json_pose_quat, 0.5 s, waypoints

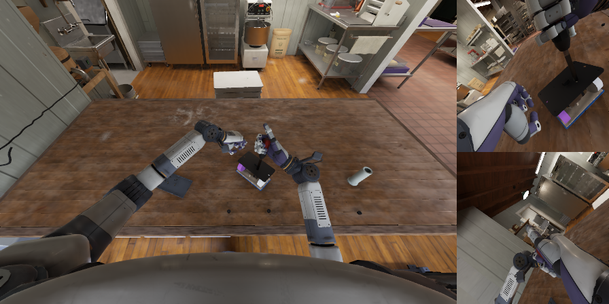R 479 -83 288, -10 97 21, 99 7 14, 0, tips 67 94 80, 22 42 77, 5 34 63, -11 32 60, -28 42 71. L 581 -45 121, 0 -16 -99, -52 84 -14, 3, tips 18 -34 106, 18 -60 107, 6 -44 74, -10 -40 66, -21 -39 60. Base. Head 0 52. Camera 124 0 699, 61 0 -79, 0 -100 0
{"right": {"position": [0.479, -0.083, 0.288], "rotation": [0.538, -0.385, -0.498, -0.561], "gripper": 0.000, "thumb": [0.067, 0.094, 0.080], "index": [0.022, 0.042, 0.077], "middle": [0.005, 0.034, 0.063], "ring": [-0.011, 0.032, 0.060], "little": [-0.028, 0.042, 0.071]}, "left": {"position": [0.581, -0.045, 0.121], "rotation": [0.019, 0.269, -0.960, 0.077], "gripper": 0.003, "thumb": [0.018, -0.034, 0.106], "index": [0.018, -0.060, 0.107], "middle": [0.006, -0.044, 0.074], "ring": [-0.010, -0.040, 0.066], "little": [-0.021, -0.039, 0.060]}, "base": [0.000, 0.000, 0.000], "head": [-0.001, 0.909]}

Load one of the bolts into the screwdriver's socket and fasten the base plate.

{"right": {"position": [0.481, -0.084, 0.288], "rotation": [0.537, -0.384, -0.499, -0.561], "thumb": [0.065, 0.096, 0.080], "index": [0.022, 0.042, 0.074], "middle": [0.005, 0.036, 0.060], "ring": [-0.011, 0.033, 0.058], "little": [-0.028, 0.042, 0.070]}, "left": {"thumb": [0.018, -0.034, 0.107], "index": [0.018, -0.059, 0.107], "ring": [-0.010, -0.041, 0.065]}, "head": [-0.002, 0.908]}
